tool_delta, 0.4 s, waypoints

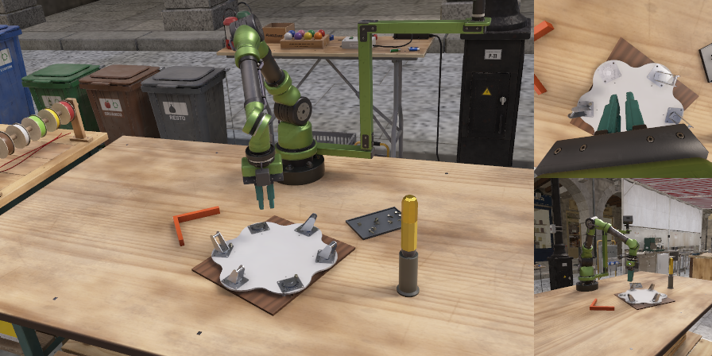R -68 666 1176, 0 99 11, 100 0 3, 14. Camera 783, -5 45 89, 100 10 0

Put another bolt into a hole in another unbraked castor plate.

R507587507512531456500
